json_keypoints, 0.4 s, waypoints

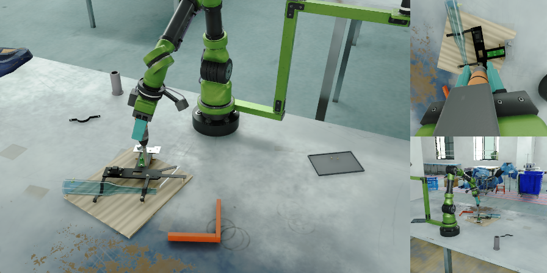R 371 -69 190, 11 -29 -95, -95 -33 -1, 35. Camera 1054 430 787, -73 -33 -60, -41 91 0
{"arm": {"points": [357.9, -34.3, 304.0, 396.7, -60.4, 190.1, 344.6, -78.3, 189.8]}}

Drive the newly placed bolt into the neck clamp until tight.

{"arm": {"points": [365.8, -25.7, 302.3, 400.3, -53.4, 188.5, 357.6, -68.2, 188.1]}}
